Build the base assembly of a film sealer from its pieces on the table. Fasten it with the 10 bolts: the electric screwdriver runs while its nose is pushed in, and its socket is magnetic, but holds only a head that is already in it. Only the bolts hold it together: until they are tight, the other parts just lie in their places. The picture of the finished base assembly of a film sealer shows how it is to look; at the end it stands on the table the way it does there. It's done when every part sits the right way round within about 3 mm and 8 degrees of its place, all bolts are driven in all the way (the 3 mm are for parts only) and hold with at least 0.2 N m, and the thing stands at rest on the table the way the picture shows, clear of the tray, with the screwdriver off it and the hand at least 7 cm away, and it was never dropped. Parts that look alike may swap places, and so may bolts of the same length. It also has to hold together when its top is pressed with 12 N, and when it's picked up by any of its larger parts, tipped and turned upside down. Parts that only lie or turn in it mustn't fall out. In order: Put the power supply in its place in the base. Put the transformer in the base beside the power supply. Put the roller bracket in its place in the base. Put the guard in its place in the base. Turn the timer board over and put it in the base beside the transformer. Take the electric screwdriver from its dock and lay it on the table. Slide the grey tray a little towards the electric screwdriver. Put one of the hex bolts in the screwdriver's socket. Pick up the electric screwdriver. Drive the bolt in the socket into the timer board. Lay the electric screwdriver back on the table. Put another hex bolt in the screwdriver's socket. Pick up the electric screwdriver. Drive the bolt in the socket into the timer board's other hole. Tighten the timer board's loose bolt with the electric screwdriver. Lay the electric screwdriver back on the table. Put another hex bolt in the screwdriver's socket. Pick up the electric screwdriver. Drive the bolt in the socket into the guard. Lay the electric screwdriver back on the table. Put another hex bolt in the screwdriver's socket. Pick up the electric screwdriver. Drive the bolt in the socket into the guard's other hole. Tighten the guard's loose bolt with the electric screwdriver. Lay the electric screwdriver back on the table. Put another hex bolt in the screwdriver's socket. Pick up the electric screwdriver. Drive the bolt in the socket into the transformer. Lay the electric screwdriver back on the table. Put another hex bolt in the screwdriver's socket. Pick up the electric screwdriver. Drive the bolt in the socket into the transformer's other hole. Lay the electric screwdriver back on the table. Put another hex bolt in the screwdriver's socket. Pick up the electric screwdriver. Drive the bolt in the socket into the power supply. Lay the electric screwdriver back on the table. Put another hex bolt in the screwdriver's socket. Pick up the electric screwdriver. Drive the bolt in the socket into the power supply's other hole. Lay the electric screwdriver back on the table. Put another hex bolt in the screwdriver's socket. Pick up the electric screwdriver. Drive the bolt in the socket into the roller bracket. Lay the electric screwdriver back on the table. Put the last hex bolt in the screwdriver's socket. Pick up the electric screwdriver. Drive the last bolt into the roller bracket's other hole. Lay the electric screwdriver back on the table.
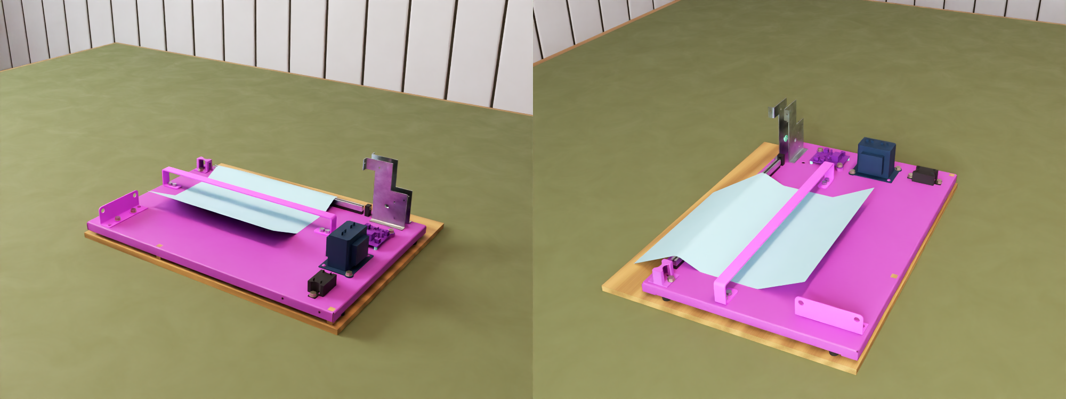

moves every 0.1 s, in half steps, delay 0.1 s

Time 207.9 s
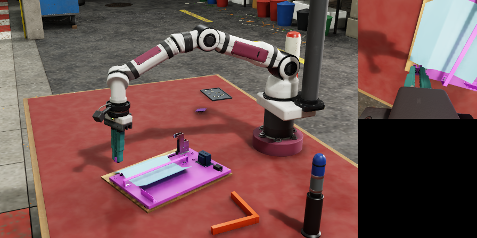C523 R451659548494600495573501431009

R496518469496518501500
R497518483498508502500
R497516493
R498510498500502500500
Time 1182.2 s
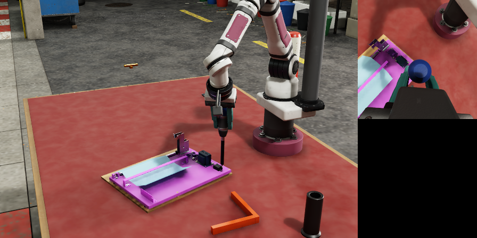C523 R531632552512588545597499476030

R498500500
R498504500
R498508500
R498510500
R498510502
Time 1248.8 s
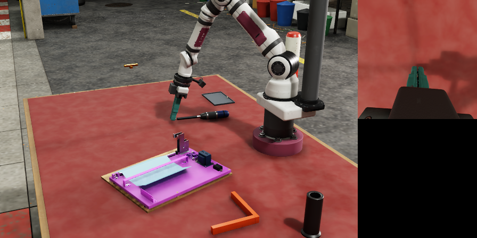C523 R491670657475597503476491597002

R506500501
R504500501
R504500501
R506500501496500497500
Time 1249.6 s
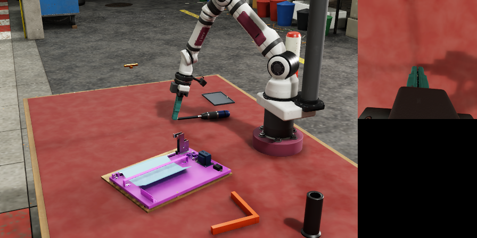C523 R493669658478597488476507597002

R504500501469500494500
R504500501469500494500
R504500501469500494500
R506500501471500492500
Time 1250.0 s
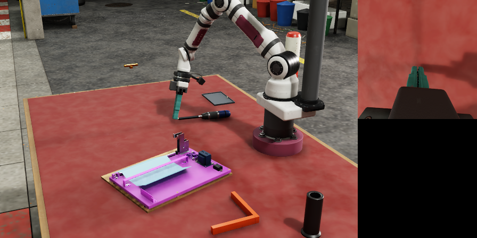C523 R494669658483593469477527593002

R504500499471500492500
R504502499469500494500
R502502500469500494500
R502502502471500494500
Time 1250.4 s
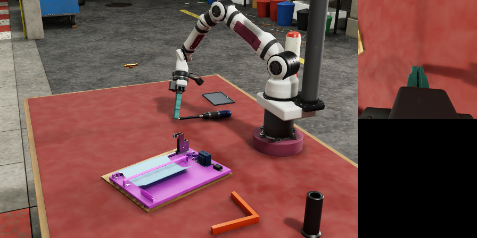C523 R495669658488585448479549585002

R502502500471500494500
R502502500469500494500
R502502500469500494500
R502500500469502494500
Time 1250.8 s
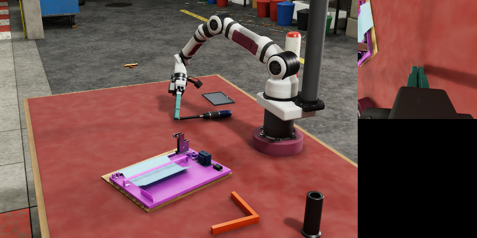C523 R495669658492572431481567572002

R502500498469500492500
R502500500473500492500
hold
R502500500498500502500
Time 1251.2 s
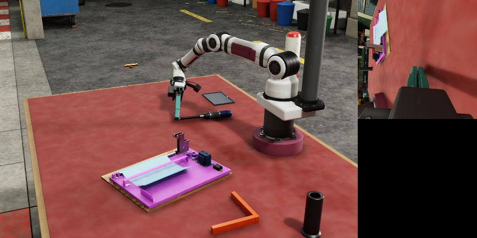C523 R495669658495557418486581557002

R502500500513500505500
R504500501525500505500
R502498500531500506500
R504500503531500506500
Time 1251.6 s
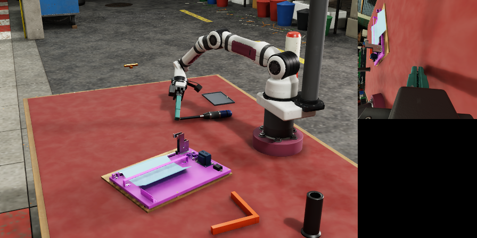C523 R496669658493566425483573566002

R504500503527500506500
R502500502522498504500
hold
R496498499
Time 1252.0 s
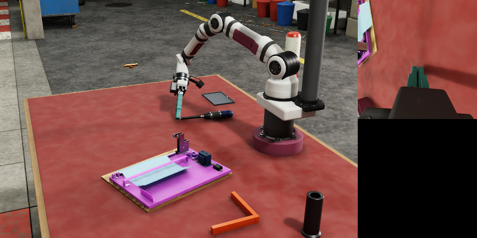C523 R496669659490578438480560578002

R494500499
R493500496
hold
hold
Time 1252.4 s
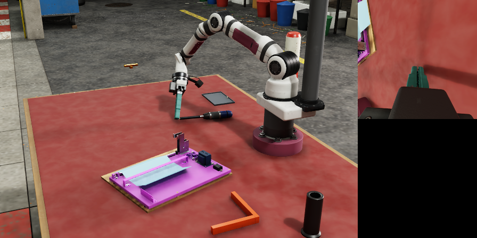C523 R495669658490578438480560578002

hold
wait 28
R500500500500500500514
R500500500500500500508
hold
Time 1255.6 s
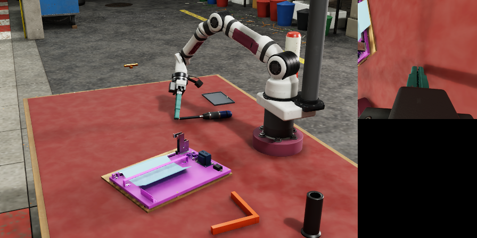C523 R495669658490578438480560578004

hold
hold
hold
hold
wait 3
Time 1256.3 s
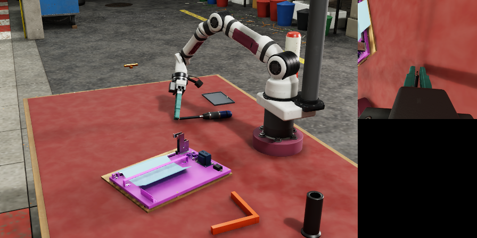C523 R495669658490578438480560578010

hold
hold
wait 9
R500498502
R499494504
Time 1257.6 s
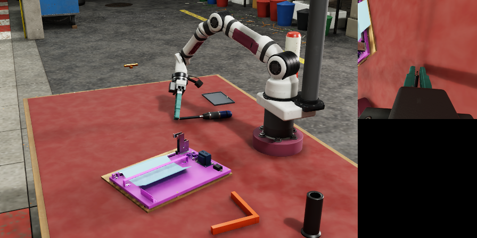C523 R495669658490578438480560578010

R501488506500502500500
R502482511500502500505
R506476511496506497500
R508472510491514492510
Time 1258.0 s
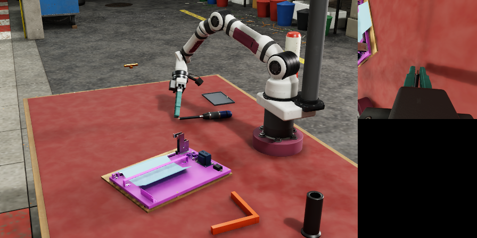C523 R496666660489577437482561578010

R513470507484522489500
R518470504479530485505
R522474501473538480500
R525476499468544477506
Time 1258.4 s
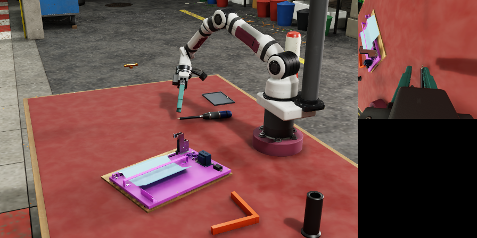C523 R499660661484571431501570572025

R525480499466546477500
R524482501466548477505
R524486501466548475500
R523488499466548475505
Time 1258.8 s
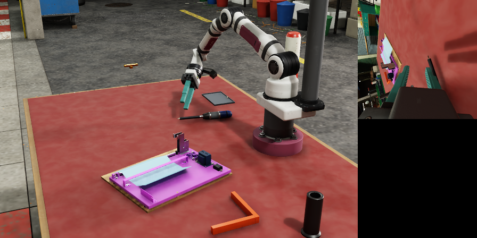C523 R504656661469557424535581546036

R522490501466548477500
R522490502466548477504
R524492503466546477500
R524496503466546475500
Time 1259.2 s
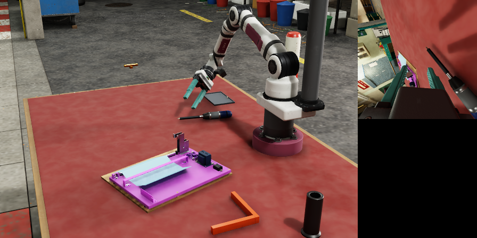C523 R509654661450545426560580508045

R524498505466548475500
R523498507466548477500
R523500507466548477500
R525504505466546475504
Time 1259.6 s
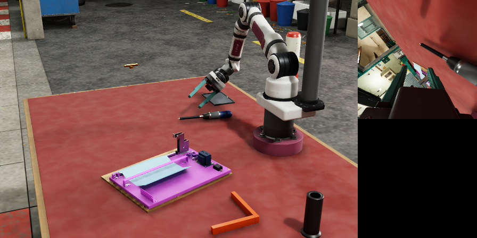C523 R514653663432537437568565466045

R527508506466546475500
R527510506466548477500
R527512506466548477497
R527514506466546475500
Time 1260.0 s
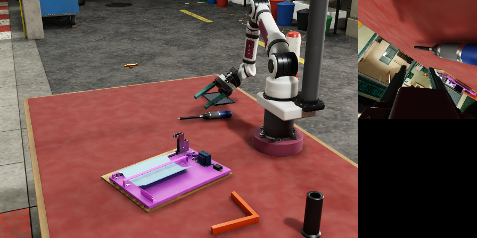C523 R519655664419537454558540429049

R525518505468546475507
R526522503470544477500
R524522503473536480500
R520518500479530483500
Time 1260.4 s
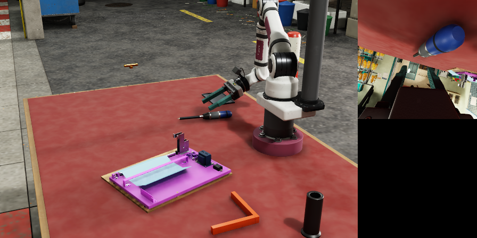C523 R525660665413543475532510406046

R515512499486522487500
R510508500491512492500
R504506499495504495500
R500502500498502498500
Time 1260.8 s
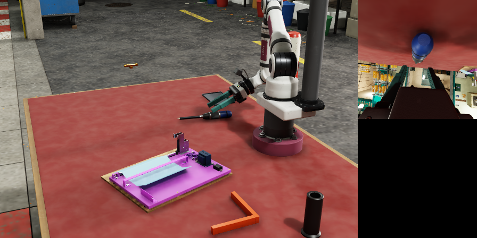C523 R528661665413547481522501402046

hold
hold
hold
hold
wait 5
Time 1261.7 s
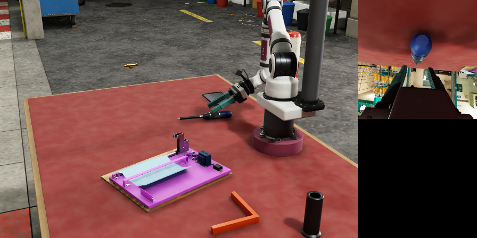C523 R528662665414547482521501402046

hold
hold
hold
hold
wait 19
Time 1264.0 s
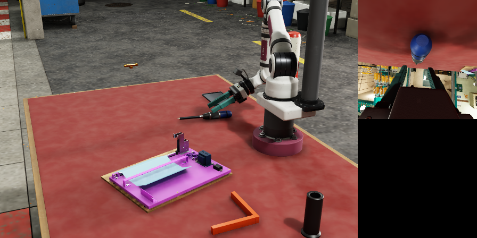C523 R528662665414547482521501402046

hold
hold
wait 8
R500502500
R500506502
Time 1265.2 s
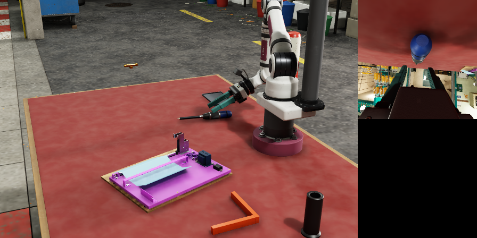C523 R528662665414547482521501402046

R500512502
R498518500
R498524500
R498530498500500500503
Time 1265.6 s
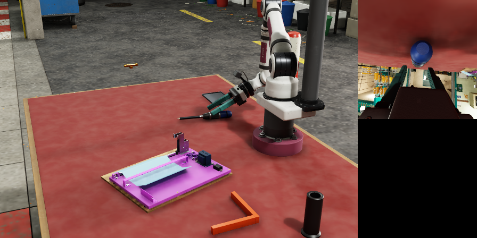C523 R527665665414547481521500402046

R500528500
R500520502500500500496
R502514500
R500510500
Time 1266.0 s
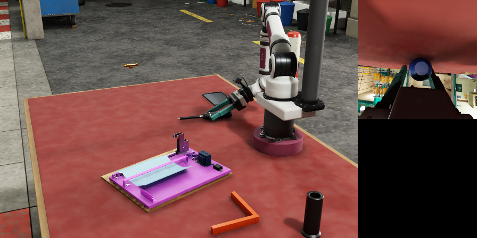C523 R527670665413546481521500402042

hold
hold
R500500500500500500460
R500500500500500500460
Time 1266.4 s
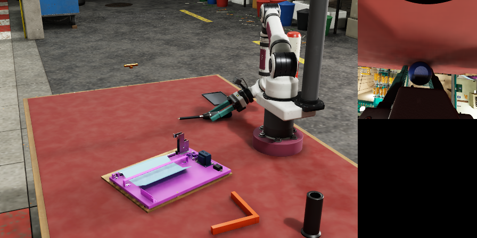C523 R527671665414547481521500402030

R502500500500500500470
hold
hold
R500500500
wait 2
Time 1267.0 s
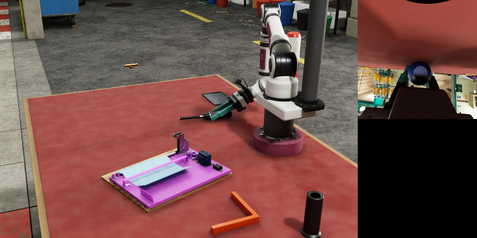C523 R527671665414547481521500402030

hold
hold
hold
hold
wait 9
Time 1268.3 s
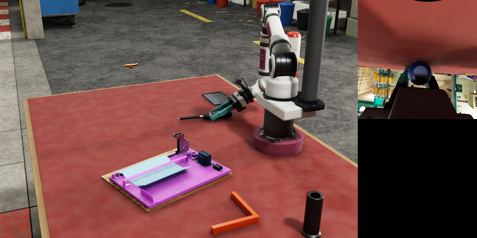C523 R527671665414547481521500402030

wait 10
R500496500
R500490500
R498478498502498500500
R497466495502496500500
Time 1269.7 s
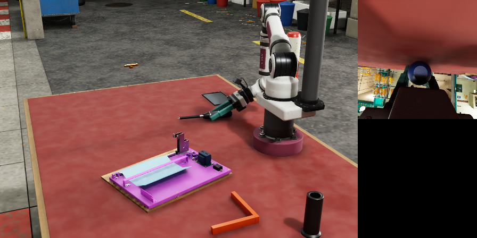C523 R527669665414547481521500402030

R490454488506488499500
R482444478510480500500
R472438468516470501500
R465436460522460504500
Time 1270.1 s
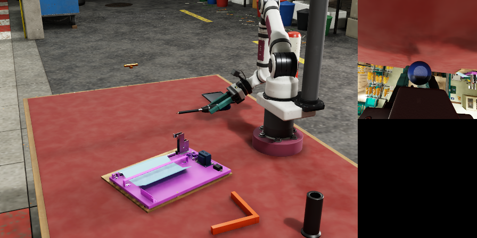C523 R525659662417549475532506405030

R461434453525452505500
R459434451527448506500
R454440444529446506500
R451446439529444508500
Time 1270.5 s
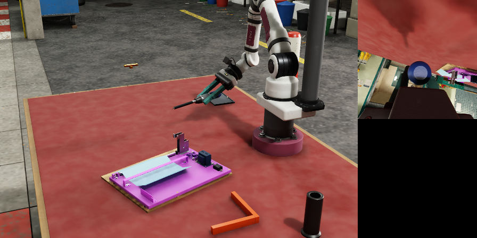C523 R516646652428555458562524425030

R451448433529444510500
R451450429528444512500
R452452427528444512500
R453454429526444513500
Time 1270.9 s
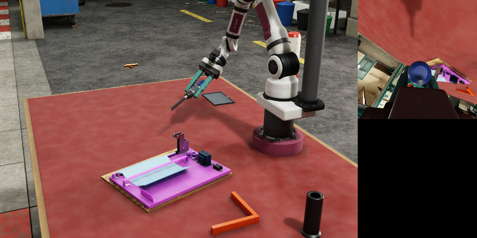C523 R506635637445563444584541463030

R454458427525444515500
R457462424525444517500
R459466422525444517500
R459468422525444519500
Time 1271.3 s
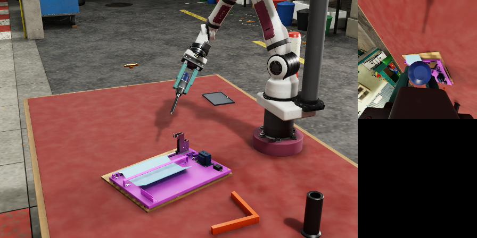C523 R496627621464570439585552509030

R459472420522444521500
R461474421522444521500
R464476419522444523500
R466478415520446522500
